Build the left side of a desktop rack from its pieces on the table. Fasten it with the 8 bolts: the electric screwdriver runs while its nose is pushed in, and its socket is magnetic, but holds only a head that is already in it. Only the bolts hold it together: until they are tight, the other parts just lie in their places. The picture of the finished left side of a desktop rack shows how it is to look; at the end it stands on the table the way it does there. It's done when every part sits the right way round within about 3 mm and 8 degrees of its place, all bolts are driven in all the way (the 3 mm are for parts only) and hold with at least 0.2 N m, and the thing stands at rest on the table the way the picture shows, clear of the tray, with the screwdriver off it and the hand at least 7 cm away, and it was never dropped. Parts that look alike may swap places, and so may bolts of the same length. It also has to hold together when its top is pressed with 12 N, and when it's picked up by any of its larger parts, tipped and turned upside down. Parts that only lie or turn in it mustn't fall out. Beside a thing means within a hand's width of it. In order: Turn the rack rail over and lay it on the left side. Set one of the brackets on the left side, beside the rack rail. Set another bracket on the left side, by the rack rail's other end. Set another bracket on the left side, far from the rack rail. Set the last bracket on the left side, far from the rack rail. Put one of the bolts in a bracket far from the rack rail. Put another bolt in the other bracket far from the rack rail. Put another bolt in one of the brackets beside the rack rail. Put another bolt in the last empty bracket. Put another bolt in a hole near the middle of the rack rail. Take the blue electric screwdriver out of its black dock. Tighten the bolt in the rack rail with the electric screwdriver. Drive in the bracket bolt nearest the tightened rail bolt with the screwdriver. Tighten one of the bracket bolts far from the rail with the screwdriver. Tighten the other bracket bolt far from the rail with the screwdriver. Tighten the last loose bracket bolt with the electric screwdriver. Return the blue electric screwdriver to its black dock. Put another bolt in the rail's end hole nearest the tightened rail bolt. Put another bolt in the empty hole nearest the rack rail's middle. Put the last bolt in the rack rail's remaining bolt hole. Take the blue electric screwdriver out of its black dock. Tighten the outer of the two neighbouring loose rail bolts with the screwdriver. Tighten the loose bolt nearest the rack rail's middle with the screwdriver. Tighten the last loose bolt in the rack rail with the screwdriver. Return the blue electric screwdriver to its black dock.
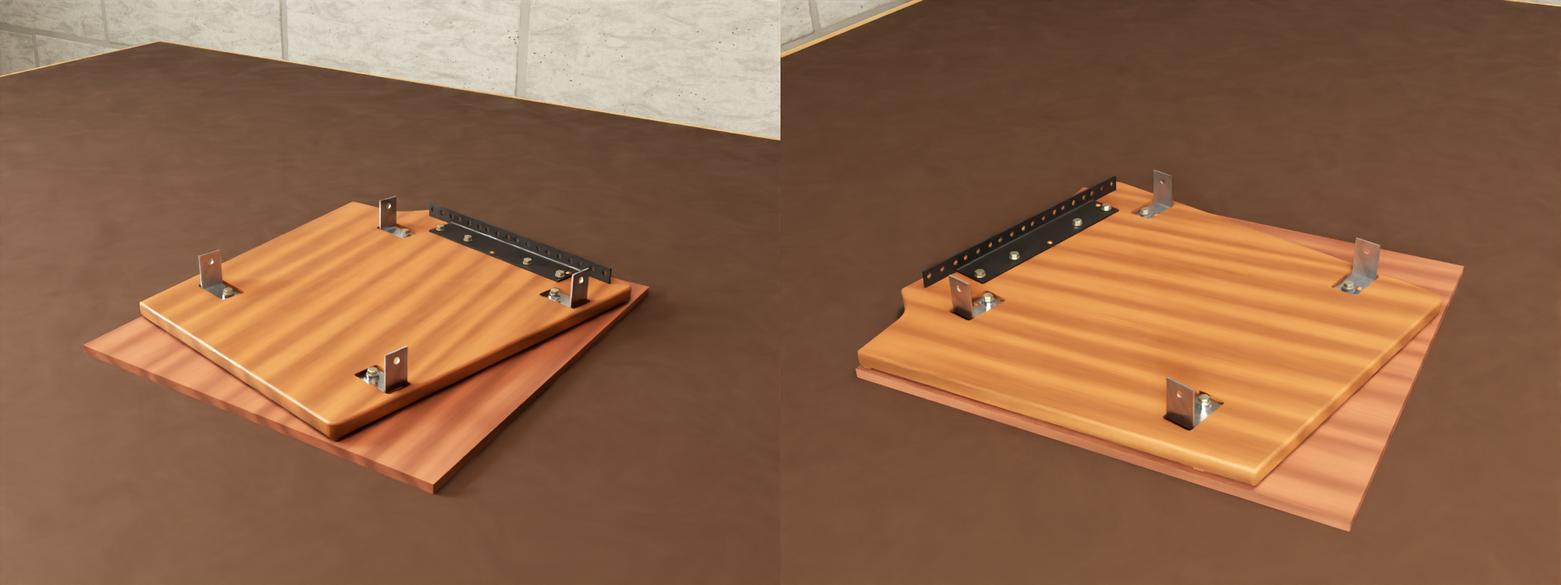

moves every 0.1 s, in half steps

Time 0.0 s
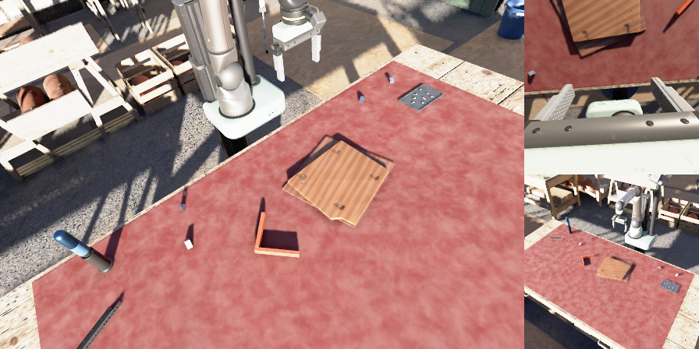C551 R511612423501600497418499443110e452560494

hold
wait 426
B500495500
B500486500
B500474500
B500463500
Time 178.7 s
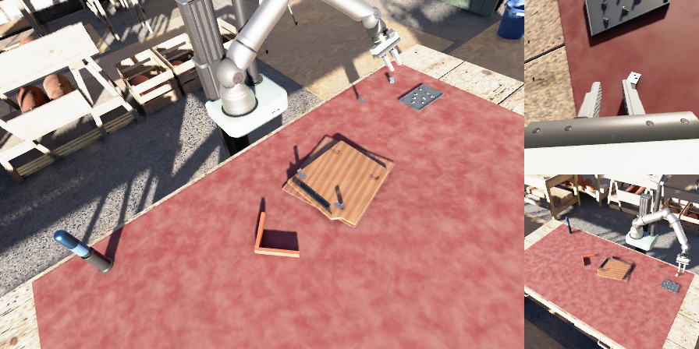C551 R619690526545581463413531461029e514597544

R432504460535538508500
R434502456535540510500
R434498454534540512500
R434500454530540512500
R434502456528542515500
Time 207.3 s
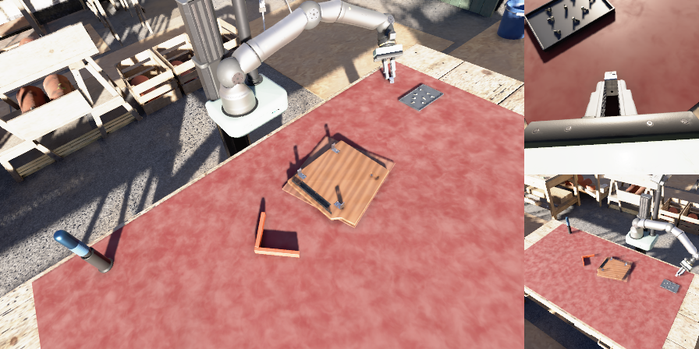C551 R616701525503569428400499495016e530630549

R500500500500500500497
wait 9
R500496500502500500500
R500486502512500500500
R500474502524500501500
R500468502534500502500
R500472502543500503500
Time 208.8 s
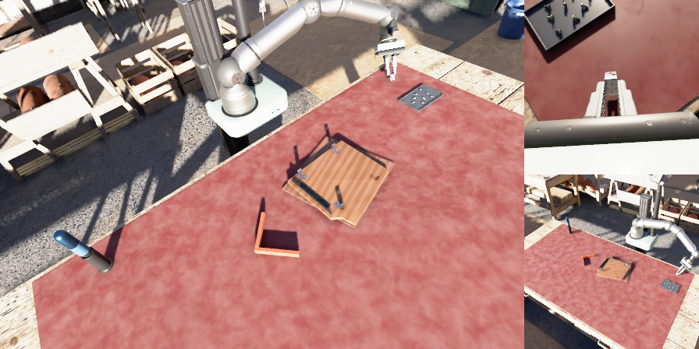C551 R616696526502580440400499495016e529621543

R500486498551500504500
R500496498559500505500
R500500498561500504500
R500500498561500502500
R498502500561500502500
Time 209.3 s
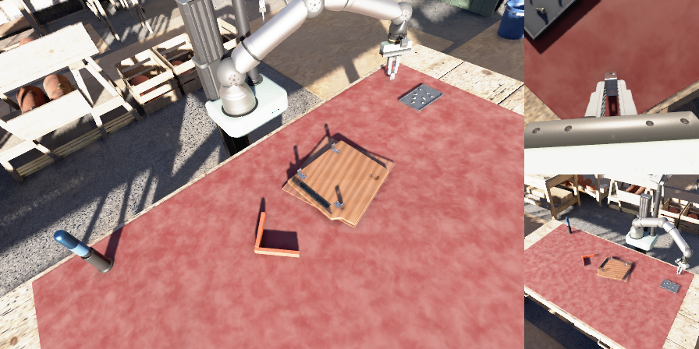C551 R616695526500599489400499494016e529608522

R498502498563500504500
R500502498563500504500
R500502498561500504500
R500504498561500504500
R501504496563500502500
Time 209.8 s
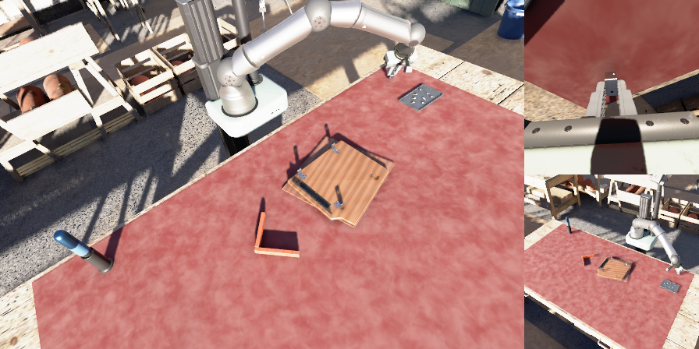C551 R615696526496590544400499494016e532611496

R500502498561500502500
R500502500557500503500
R500506498545500502500
R500508496531500502500
R500512498
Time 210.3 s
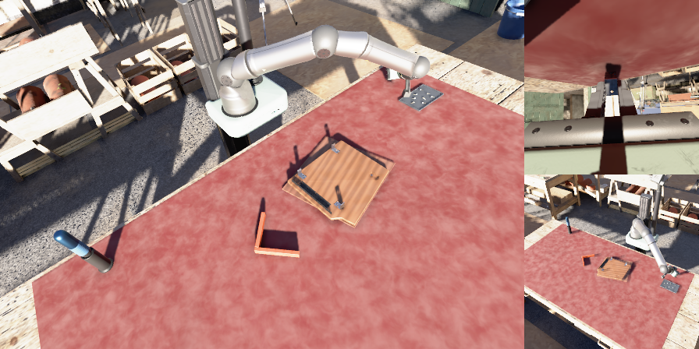C551 R615698526495561579400500493016e535625479

R501516494504500501500
R499514494
R501518490500500500500
R501518492
R501516494
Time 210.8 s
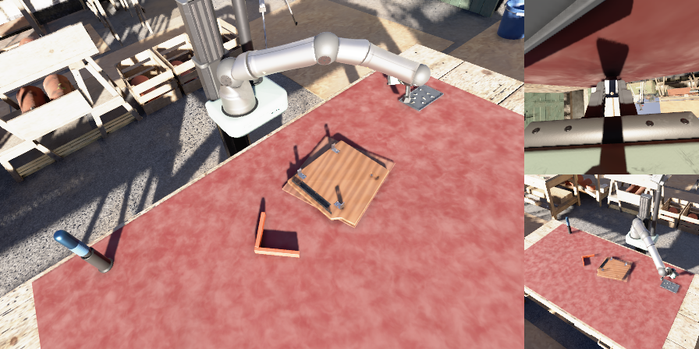C551 R616701524494559581400500493017e535628478

R500516496
R500514498
hold
hold
hold
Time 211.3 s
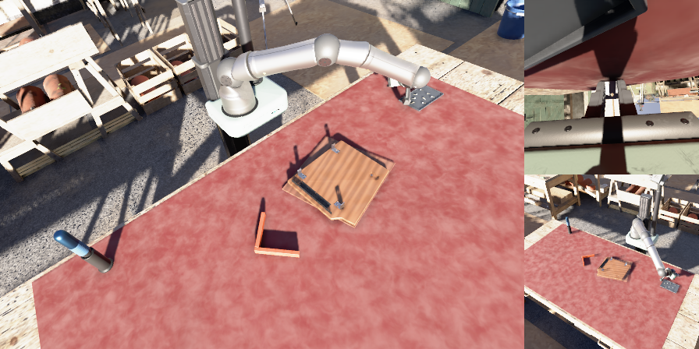C551 R616702523494559580400500493016e536630477

hold
hold
R498504500498500500514
hold
R500502500
hold
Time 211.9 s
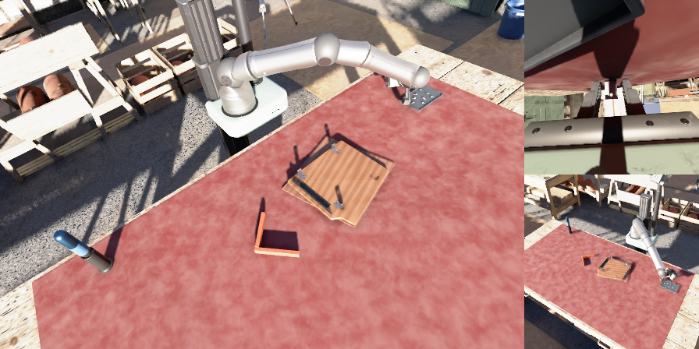C551 R616703524494560580400500493030e536629478

hold
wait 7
R500494500
R498476498
R496460499498498496500
R498454498488488483500
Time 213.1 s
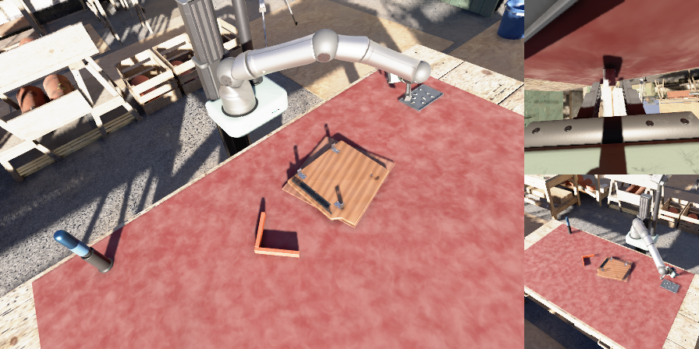C551 R615697523495562579400502492030e535626478

R500460500480476470500
R500476502473468463500
R500494502471464461500
R502498500469460464500
R502500498469458466500
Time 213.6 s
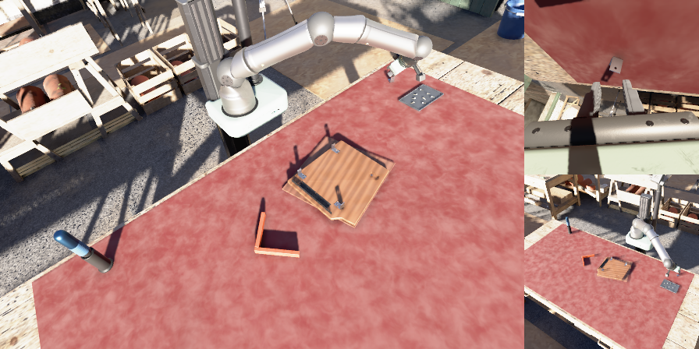C551 R617692523497581558415528456030e532615484

R502500500468456468500
R500500500468456470500
R500500500468454474500
R500500498469452478500
R500502500467450480500
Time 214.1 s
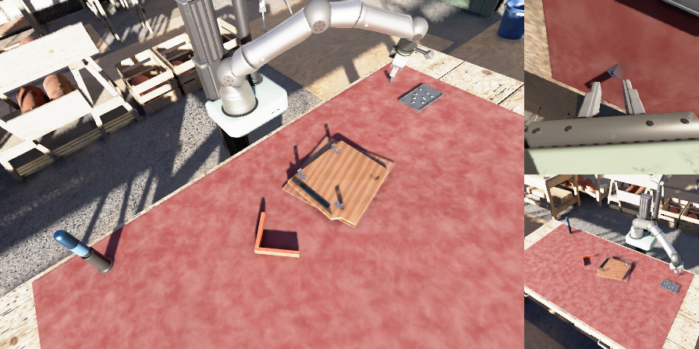C551 R617692523500595531452527416030e531609494

R500500500467448482500
R500500500468448486500
R500500498468450490500
R500500500473456493500
R500502498477466497500
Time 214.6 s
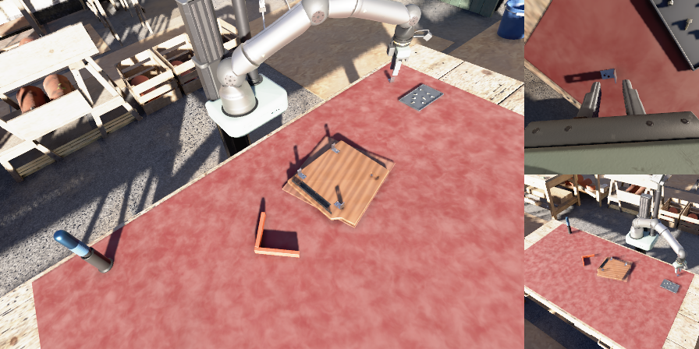C551 R617692523503600504498504400030e530606504

R500508498486478498500
R500512500494488499500
R500512498
R500508500
hold
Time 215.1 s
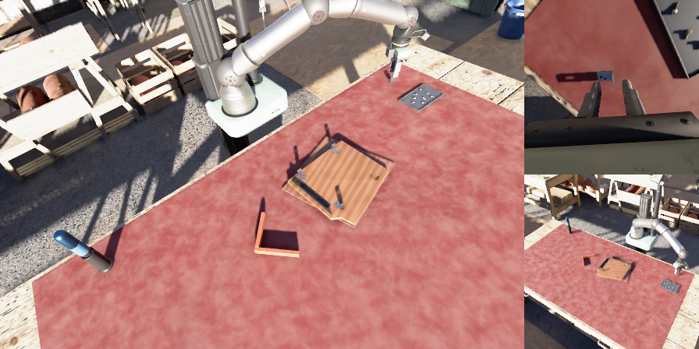C551 R617694523503600499506499400030e531607506

hold
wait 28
R500502500500500500486
R500514500500498500500
R502526500500498500495
R502528498500498500500
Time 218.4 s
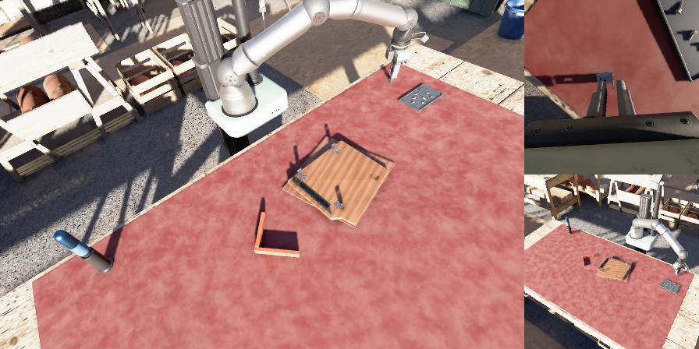C551 R617697523503600499506499400013e531608506

R502522498
R502514500
R500510500
R500506500
hold
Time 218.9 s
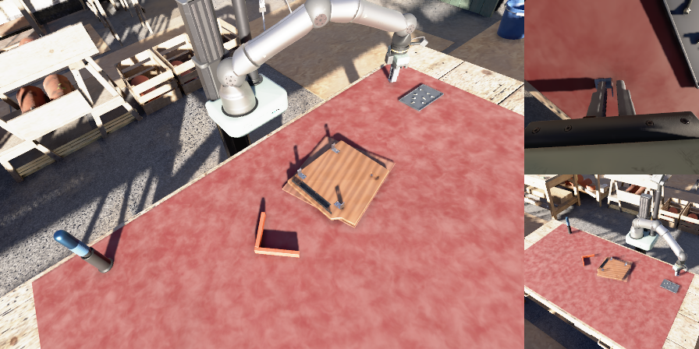C551 R618701523503600499507499400013e532610506

R500502500
R500500500500500500486
R500500500
hold
hold
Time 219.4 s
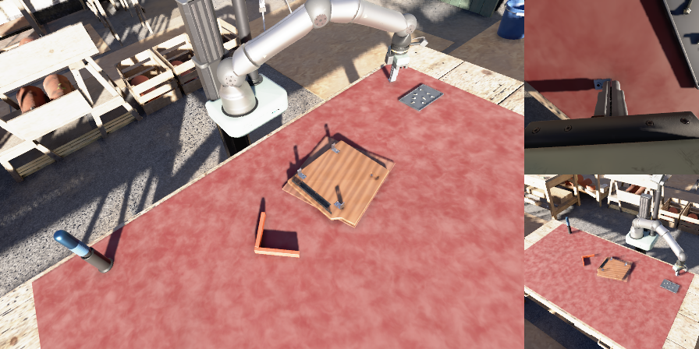C551 R618701523503600499507499400000e532610506

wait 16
R500498500
R500482498
R497462494
R494442485500498500500
R488434471500496500500
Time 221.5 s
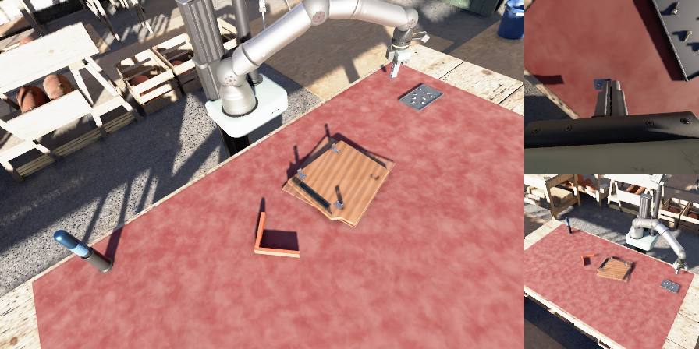C551 R617693521503600499508499400000e530606505

R477452444500492498500
R468478421502490498500
R465492412502488500500
R464498410502488498500
R467500411502488498500
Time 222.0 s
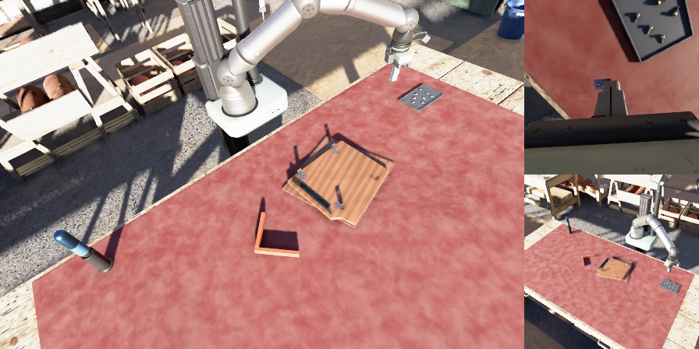C551 R609687501505600501517500401000e521595493

R468498409502488498500
R468500409502488498500
R466500407502488498500
R466502407502488498500
R466500409500490498500
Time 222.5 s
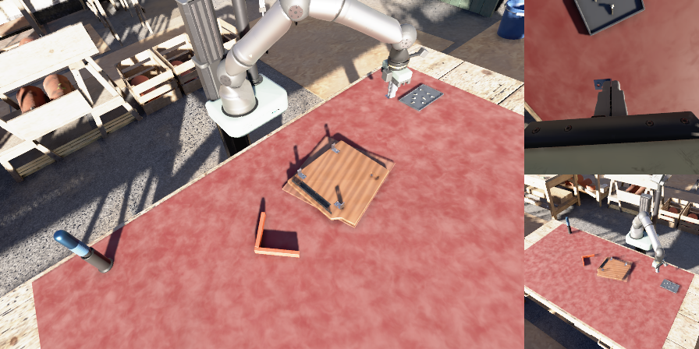C551 R600687476508600503529501404000e513590479

R466500407500490498500
R466500406502488498500
R466500404502488498500
R468498407500488498500
R469498411500488498500
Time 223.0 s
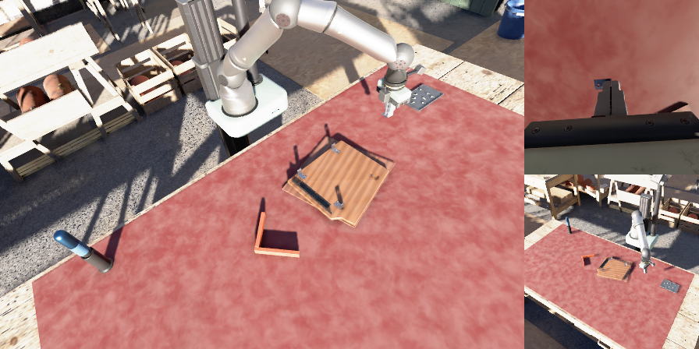C551 R590686450510599505539501408000e506589466

R469500411501488496500
R466500409501488496500
R466498409500488498500
R469500411500488498500
R469500411500488496500
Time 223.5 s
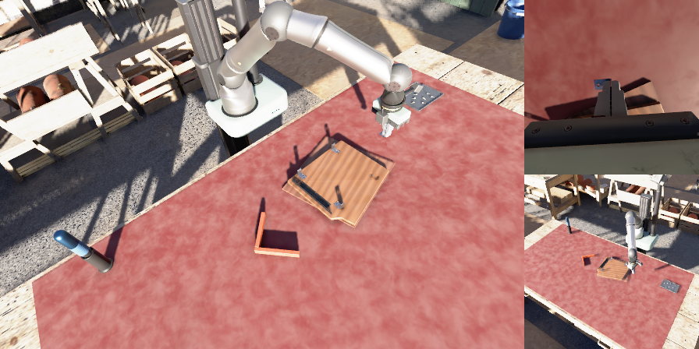C551 R581686426512599507550500413000e499592454

R469500411501490496500
R467500411502490498500
R464500408500488498500
R463502412500488496500
R471518431500492496500
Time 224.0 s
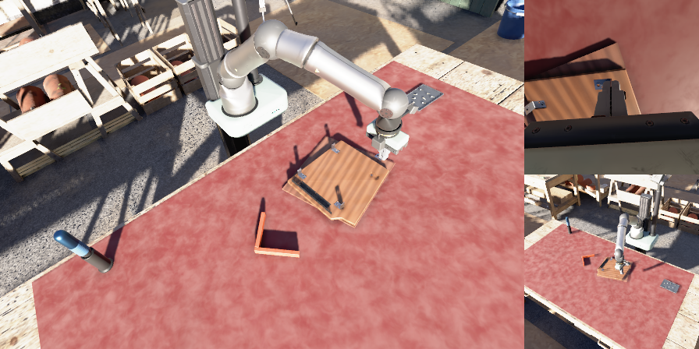C551 R572686401514599509559499419000e493599443

R482532454500494498500
R493534477
R499526492
R500518500
R500510502
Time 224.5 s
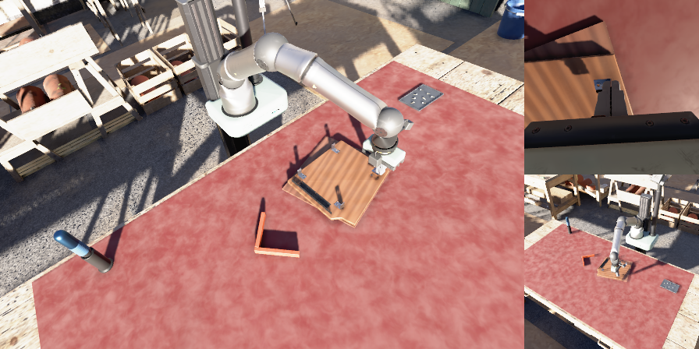C551 R570693394515598509561498421000e493604438

hold
hold
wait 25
R498502498
R493506493
R491508491
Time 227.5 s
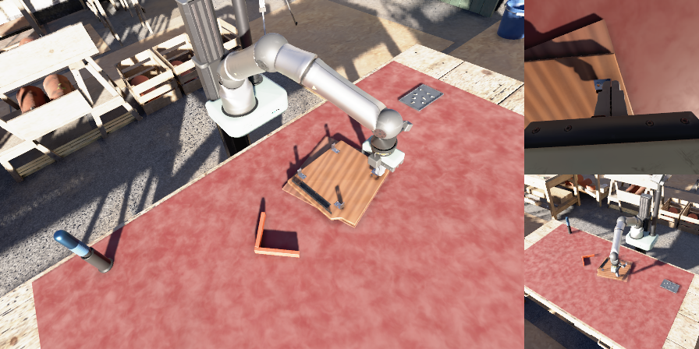C551 R569694394515598509561498421000e493604438

R491508493
R494506497
R496506499
hold
R498504498
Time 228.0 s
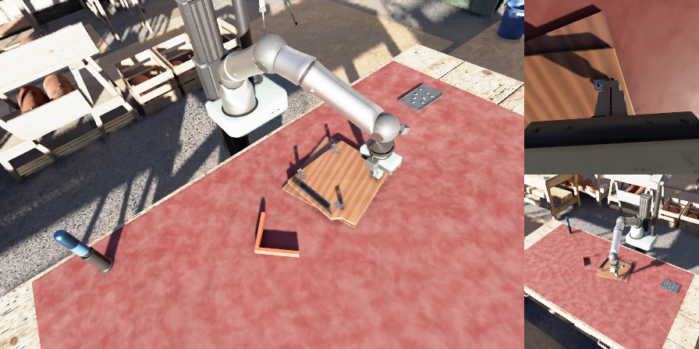C551 R567696393515598509561498421000e492604437

R498504498499500504500
R500504500495500509500
R500504502492500513500
R502504504490500513500
R502504504489500511500
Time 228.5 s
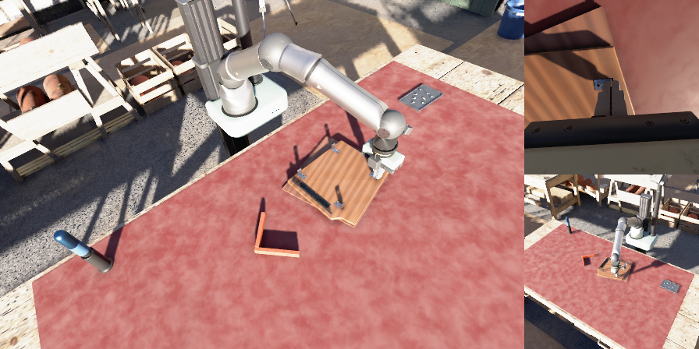C551 R567697393506600503561499421000e496605440

R502504502495500507500
R500502502
hold
hold
hold
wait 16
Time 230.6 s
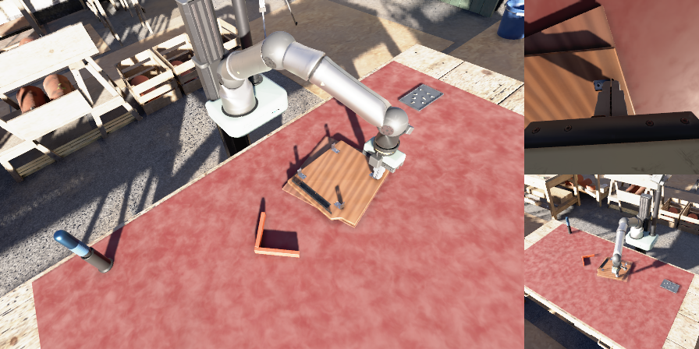C551 R568697393503600501561499421000e498605441

R500502500500500500514
R500502500500500500509
hold
hold
hold
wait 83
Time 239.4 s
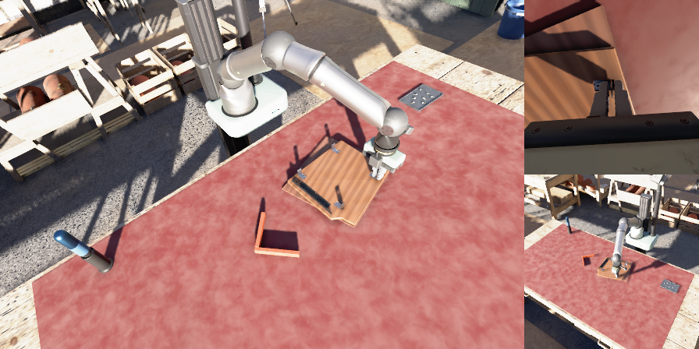C551 R568698393503600501561499421008e498605441

R500490502
R502472502
R512460517500504500500
R529456537500512500500
R541466557500518498500
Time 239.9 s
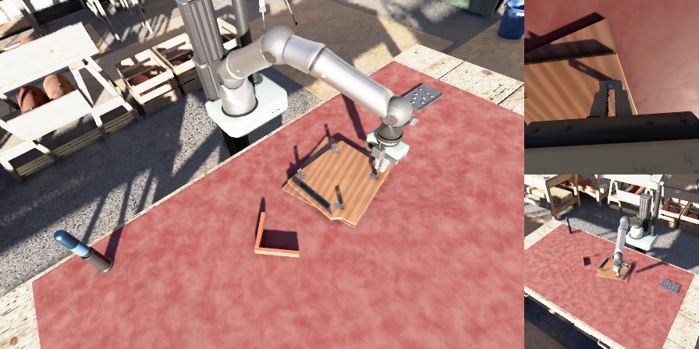C551 R571690397503600501558499418008e499601444

R547484573500522498500
R552496578500524498500
R556502576500524498500
R556502574500524500500
R558498575500524500500
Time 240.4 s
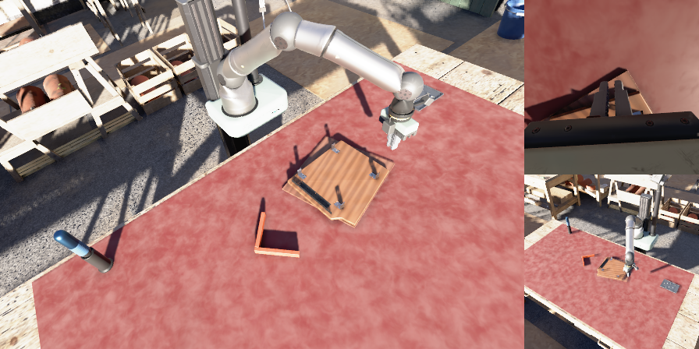C551 R585688417505600499538498408008e506598455

R558500575500524498500
R554502574500524498500
R554502574500524498500
R558502575500524498500
R558500575500524498500
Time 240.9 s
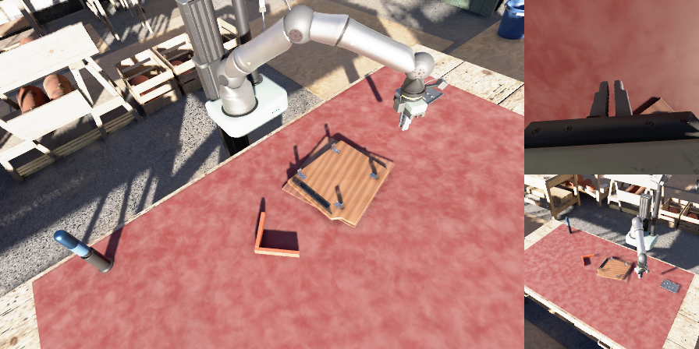C551 R601688438506600498516497401008e516601466

R556498574500524498505
R554500574502524498500
R556504576502524498500
R554502576500524496497
R552504578500524498500
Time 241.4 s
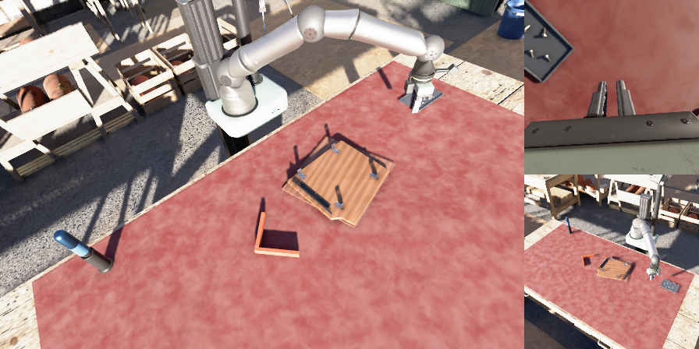C551 R616689458508600497492497400010e526607477

R554502576502524498500
R558502573502524498500
R553504570500522496500
R549514566500520498500
R537528550500516498504
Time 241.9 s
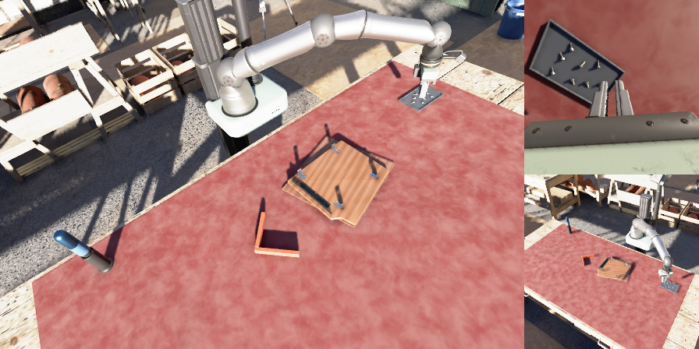C551 R631690478509600496470498404010e536621490

R521544526500508498500
R509540509500502498497
R504530501
R502518500502500500500
R500512500
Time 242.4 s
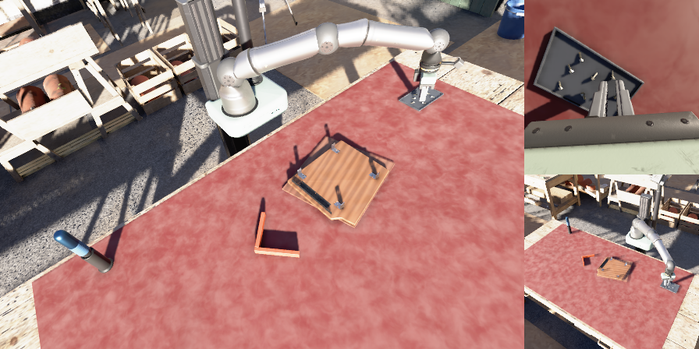C551 R634699481509599495467499406011e538628492

R500504500500500500500
R500500500
hold
hold
hold
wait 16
